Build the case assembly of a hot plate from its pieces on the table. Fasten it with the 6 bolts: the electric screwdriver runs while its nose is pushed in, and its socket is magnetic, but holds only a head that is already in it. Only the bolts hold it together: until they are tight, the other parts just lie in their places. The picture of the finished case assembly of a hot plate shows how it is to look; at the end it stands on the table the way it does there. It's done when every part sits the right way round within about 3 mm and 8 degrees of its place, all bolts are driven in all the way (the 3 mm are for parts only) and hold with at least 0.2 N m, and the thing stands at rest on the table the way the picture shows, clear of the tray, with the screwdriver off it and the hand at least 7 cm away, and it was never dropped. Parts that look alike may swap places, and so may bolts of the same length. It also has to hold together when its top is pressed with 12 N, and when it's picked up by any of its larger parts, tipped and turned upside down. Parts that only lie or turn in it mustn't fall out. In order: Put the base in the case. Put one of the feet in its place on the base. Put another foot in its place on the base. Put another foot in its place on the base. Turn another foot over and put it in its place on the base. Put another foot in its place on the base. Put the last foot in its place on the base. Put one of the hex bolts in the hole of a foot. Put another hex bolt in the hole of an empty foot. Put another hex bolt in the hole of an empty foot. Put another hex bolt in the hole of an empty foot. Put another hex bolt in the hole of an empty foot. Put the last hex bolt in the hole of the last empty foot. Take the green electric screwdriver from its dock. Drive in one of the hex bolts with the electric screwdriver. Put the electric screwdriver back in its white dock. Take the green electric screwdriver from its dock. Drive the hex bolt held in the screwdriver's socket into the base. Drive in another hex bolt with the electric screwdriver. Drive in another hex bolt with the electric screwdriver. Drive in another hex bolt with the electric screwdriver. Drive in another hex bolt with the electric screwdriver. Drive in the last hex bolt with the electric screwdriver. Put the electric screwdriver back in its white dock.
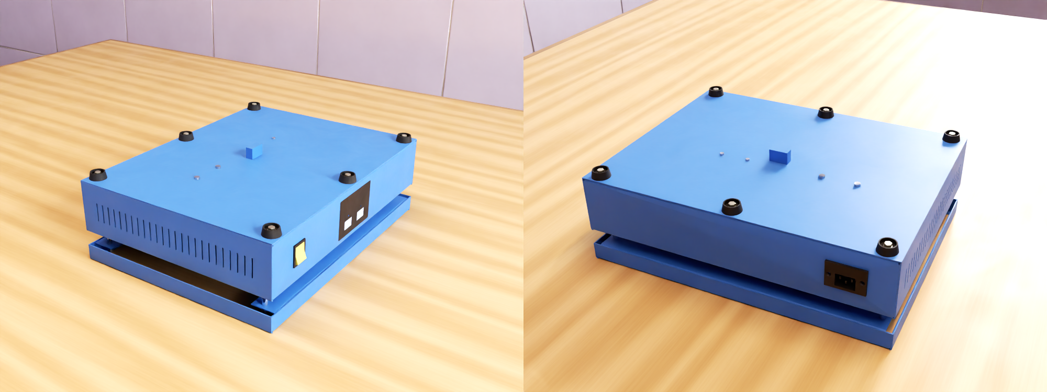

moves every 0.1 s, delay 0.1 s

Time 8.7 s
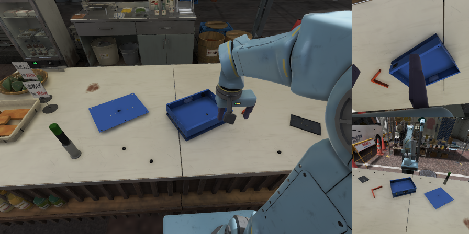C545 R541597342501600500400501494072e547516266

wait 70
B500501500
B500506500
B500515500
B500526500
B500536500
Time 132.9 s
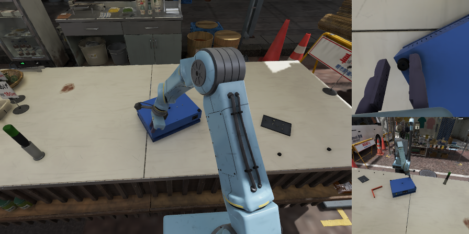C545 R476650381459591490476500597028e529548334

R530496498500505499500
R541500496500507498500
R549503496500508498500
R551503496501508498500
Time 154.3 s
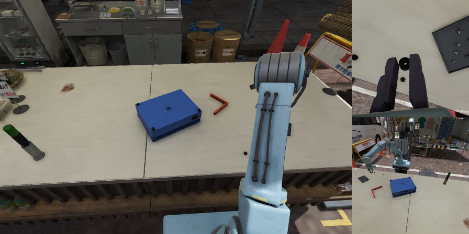C545 R604643401492599508568500573016e566554339

R455500523509496510500
R454499522508496510500
R454500523508496510500e499500500
R453500523509496510500
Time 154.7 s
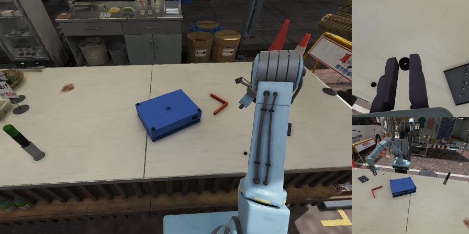C545 R584643411477595519564500577016e564553339

R454500522509496510500
R451500523508495510500
R452500524508495511500
R454501523508496511500
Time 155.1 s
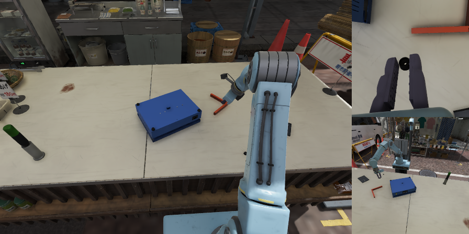C545 R563643422461588528559500581016e563556341

R454500523507496511500
R454501523507496510500
R453501524507496511500
R454501523507496511500
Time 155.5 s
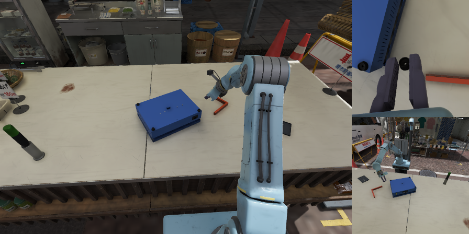C545 R542644432446577534554500584016e561562346

R455501523507496511500
R455501522507496511500
R455502523507496511500
R457503523506496510500
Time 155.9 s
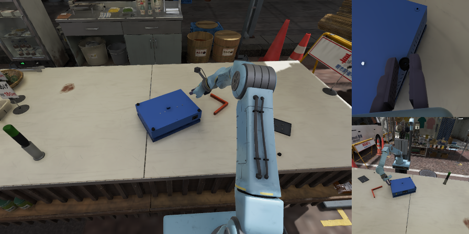C545 R522644442432563537548500588016e558573353

R464506519505497508500
R473507514504498506500
R484508508502499504500
R493507504
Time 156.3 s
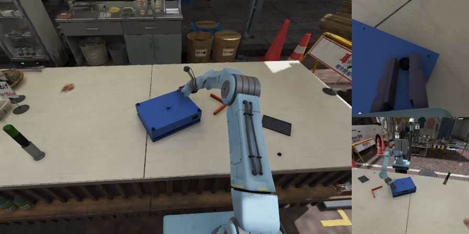C545 R507646449424553538544499590016e555583357

R498504501
hold
R500501500
hold
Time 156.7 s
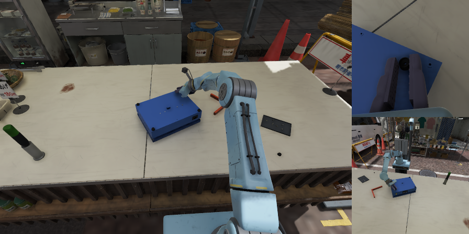C545 R506648450424552538545499590016e555584358

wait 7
R500500501
R501500503
R503500505
R505502509
R506503511
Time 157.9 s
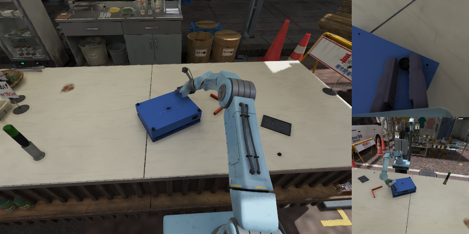C545 R507648451424552538544499590016e554587359

R506504511
R505503510
R503503507
R502503504
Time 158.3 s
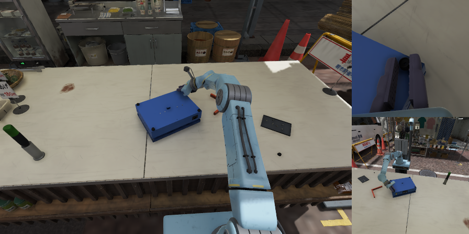C545 R510650456424553538544499590016e554593361

R502502502
R502502501
hold
R500500500
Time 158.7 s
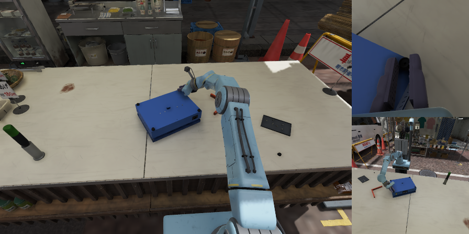C545 R510651457424552538545499590016e554595361

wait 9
R500501500
R500503500
R500505500
R500500500
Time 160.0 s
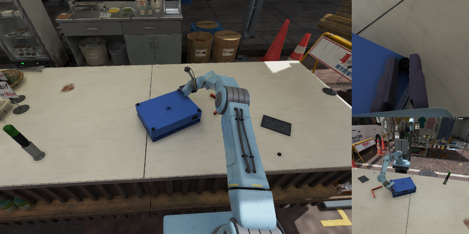C545 R510651457424552538545499589016e554595361

hold
hold
hold
hold
hold
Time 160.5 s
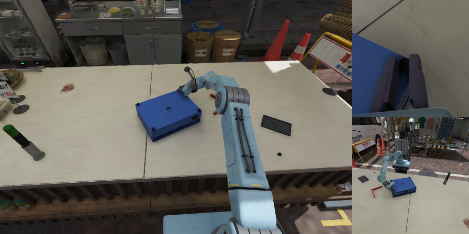C545 R510651457424552538545499590016e554595361

hold
R500500500500500500515
R500500500500500500508
hold
hold
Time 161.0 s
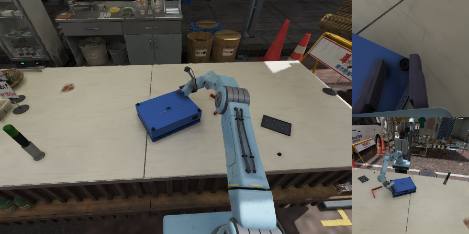C545 R510651457424552538545499590024e554595361

hold
R500500501
R501499502
hold
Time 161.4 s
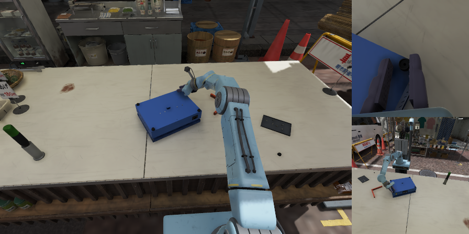C545 R510651457424552538545500590024e554595361

hold
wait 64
R501498500500500500504
R501496500
R506493497500501499500
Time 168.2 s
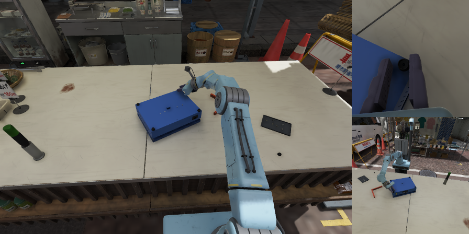C545 R511650457424552538545499589027e554595361

R514490491499502498500
R523488482498503496500
R531489473496503494500
R537492467496504493500
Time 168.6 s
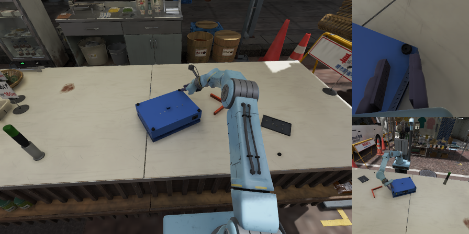C545 R520645450429558540548499588028e559580356

R539496466496505493500
R540499465495505492500
R540501465494505492500
R540501465494505492500
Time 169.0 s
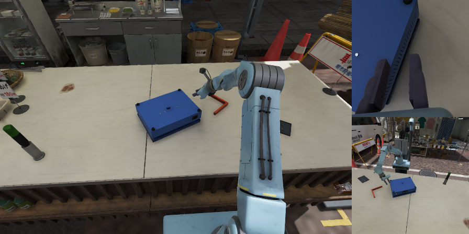C545 R537644435439568541555499584028e565564347

R541501465495505493500
R541501467495505493500
R544500466494505493500
R543499466494505493500
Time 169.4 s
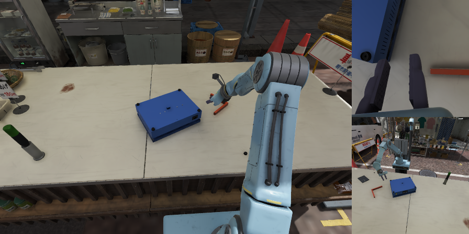C545 R555644420449577540561499579028e569553338

R542499467494505493500
R541500467494505493500
R541500466493505493500
R540502466493505493500
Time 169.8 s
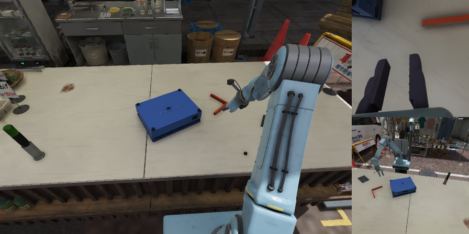C545 R573644405460584536567500574028e571546330

R540505467494505493500
R540508467494505494500
R540511466493505494500
R540514466493505494500
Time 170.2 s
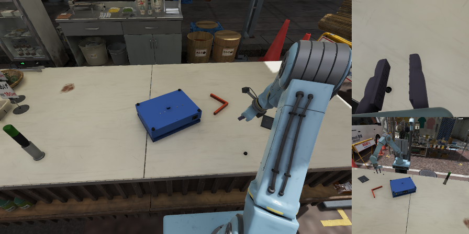C545 R590647390471591531572500569028e574543326

R540516466493505494500
R540515467494505495500
R540514467493505495500
R539514468493505495500
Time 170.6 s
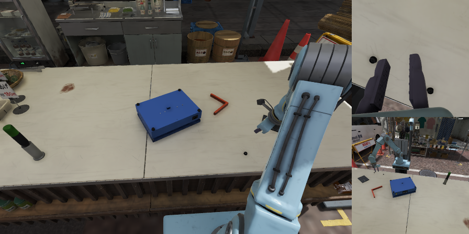C545 R608653375480595523577500564028e579544325

R539515468493505494500
R538516468493505495500
R537517469493505495500
R530518476495504496500
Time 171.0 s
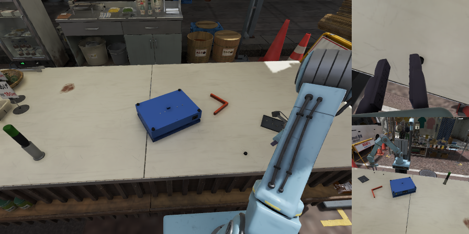C545 R624660361489598514582501558028e585548326

R520519483497503497500
R512518490498502498500
R504513497
R501508500
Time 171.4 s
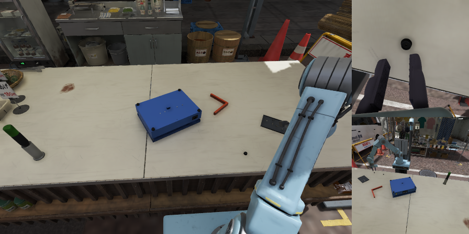C545 R630667357492599512583500555028e590552328

hold
R500501500
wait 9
R500501501501500501496
R499503502504500503500
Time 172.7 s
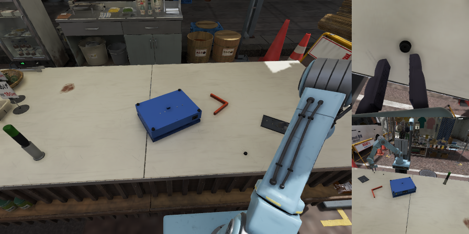C545 R630668357492599512583500555028e591553328

R499504503506500504500
R500503503507500504500
R499502504507500504500e519501486
R499502503507500505500
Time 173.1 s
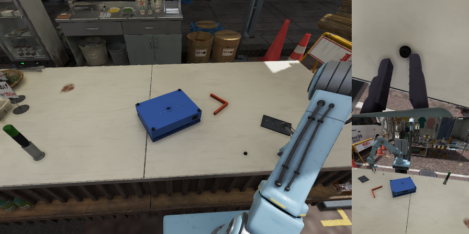C545 R630670358487597520583500555024e598553323

R499503503506500505500
R499503503506500504500
R499503503507500504500
R499503502507500505500
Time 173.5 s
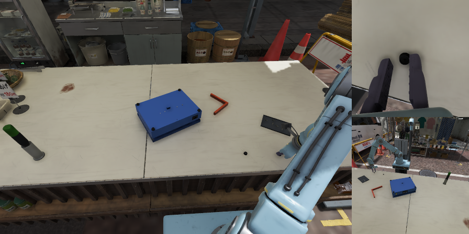C545 R630671359481594529583500555024e605555318

R499504502505500504500
R500504501
R500504500
R500505500
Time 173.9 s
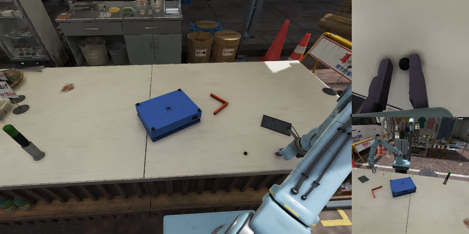C545 R629673360477591535583500555024e609556317

R500505500
R500505500
R500504500
R500500500
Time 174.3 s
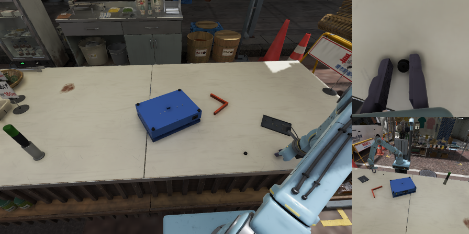C545 R629674360477591535583500555024e610557317

hold
hold
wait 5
R500500500500500500489
hold
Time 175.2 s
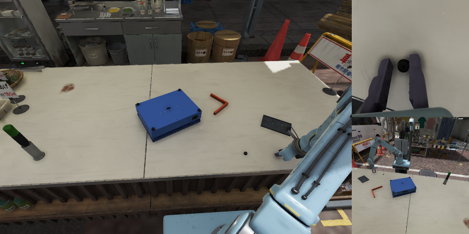C545 R629674360477591535583500555018e609557317

R499499500
hold
hold
R500500500500500500495
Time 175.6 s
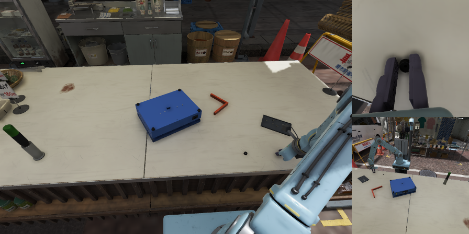C545 R629674360477591535583500555016e609557317

hold
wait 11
R500498500
R499494501
R492490502500497500500
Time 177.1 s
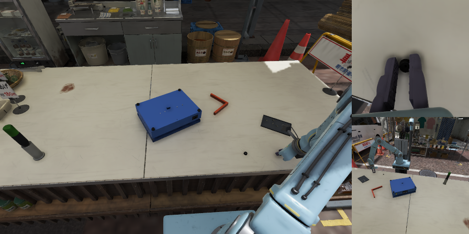C545 R629673360477591535583500555016e608556317

R483487504500494500500
R471487507500489500500
R459489510500485500500
R452490513500482500500
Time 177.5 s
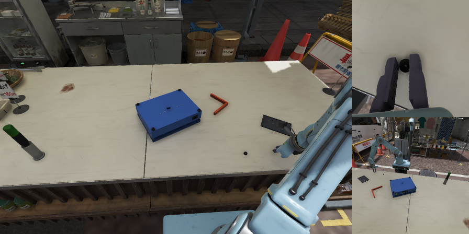C545 R619668363472591532576500565016e601551318

R450490513500481500500
R450490513500481501500
R450491511500481501500
R450490512500481500500
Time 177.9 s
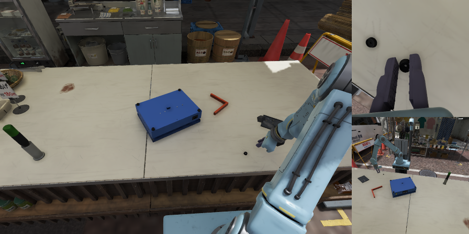C545 R598664368464591523555500584016e591547322

R449488512500481500500
R450488511500481500500
R450490511500481500500
R450490512500481500500
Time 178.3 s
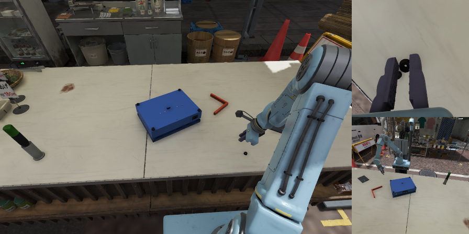C545 R576659373460591512529500596016e579544326

R449489513500481500500
R449489513500482500500
R449490514500481500500
R449490514500481500500e477503509
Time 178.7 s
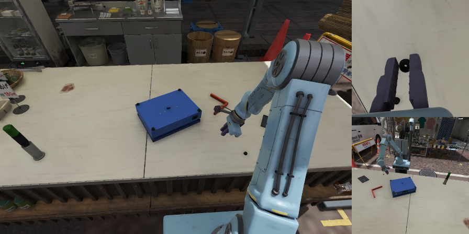C545 R554654379458591500500500600016e566544329

R450489513500482500500
R451489512500481500500
R450490511500481501500
R450491511500481501500
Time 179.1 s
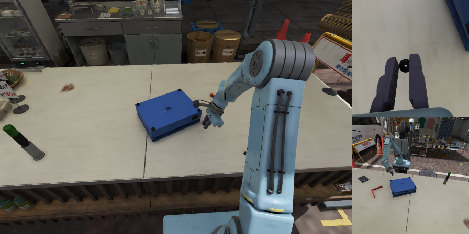C545 R532649384460591488472501596016e556546333

R451490512500482500500
R457494509500485500500
R465500505500488500500
R477505502501492500500
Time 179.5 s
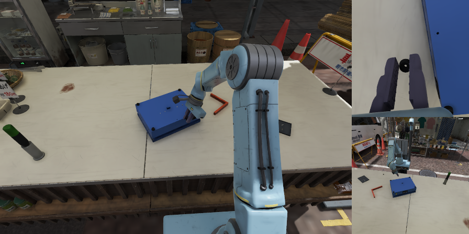C545 R512646389464591478449501586016e546550338

R489507500
R497504499
hold
hold
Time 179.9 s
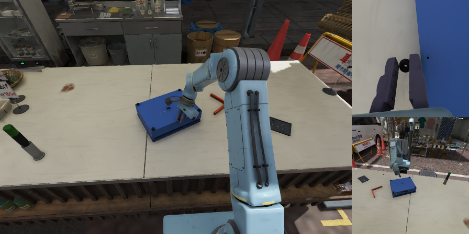C545 R508648389465591477445500583016e544552339

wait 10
R498501502
R497501505
R495502508
R494503509
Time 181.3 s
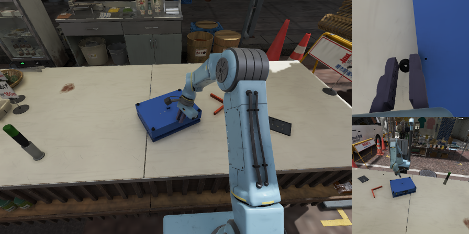C545 R507649390465591477445500583016e543553340

R494504509
R495504509
R496504507
R497503505
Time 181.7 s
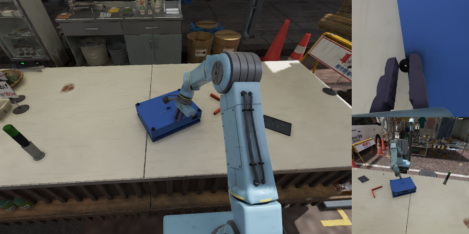C545 R504650394466591477445500583016e541556343

hold
R499501501
hold
hold
hold
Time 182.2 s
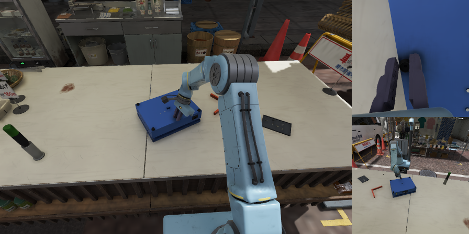C545 R504651395465591477445500583016e541557343

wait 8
R500501500
R500503500
R500505500
R500504500e501506500
R500500500e500500500
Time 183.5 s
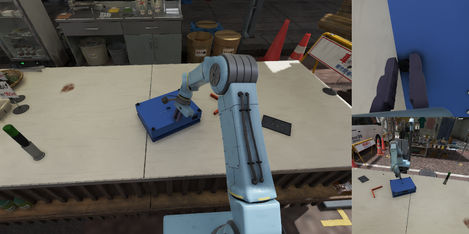C545 R504651395465591477445500583016e541557344

hold
hold
hold
hold
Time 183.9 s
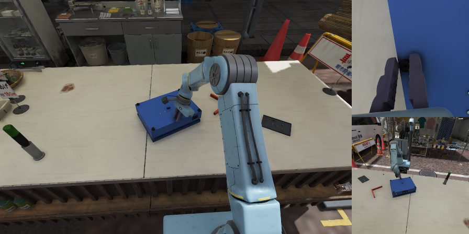C545 R504652395465591477445500583016e541558344

hold
hold
hold
R500500500500500500514
R500500500500500500508
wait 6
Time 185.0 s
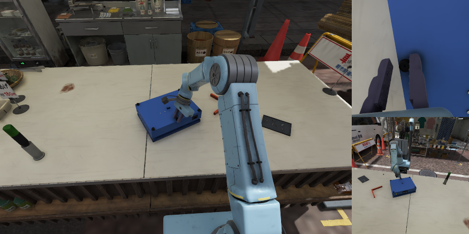C545 R504652395465591477445500583024e541558344

R500500501
R499499502
R499498502
hold
hold
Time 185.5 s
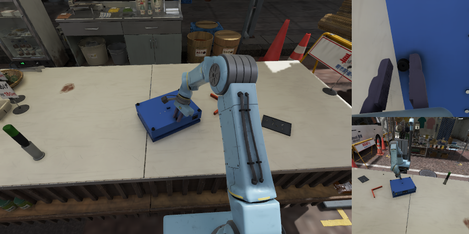C545 R503652396465591477445500583024e541558344

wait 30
R500500500500500500504
R501499500
R501496500
R507494498500502499500
